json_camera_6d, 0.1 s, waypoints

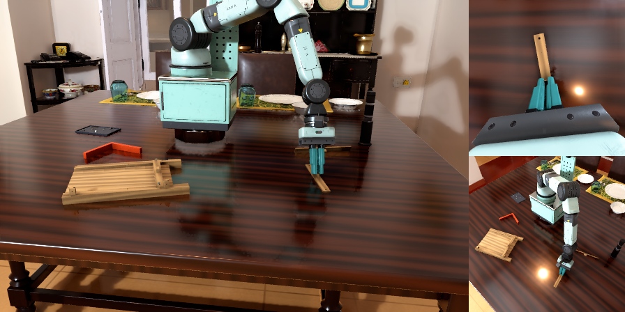R 239 41 1128, 1 100 -3, -100 1 -6, 7. Camera 429, 1 -94 -33
{"arm": {"position": [0.239, 0.041, 1.128], "rotation": [0.059, -0.034, -0.998, -0.998, 0.013, -0.059], "gripper": 0.007}}

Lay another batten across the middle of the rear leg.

{"arm": {"position": [0.229, 0.014, 1.119], "rotation": [-0.032, -0.021, -0.999, -0.999, 0.004, 0.032], "gripper": 0.000}}
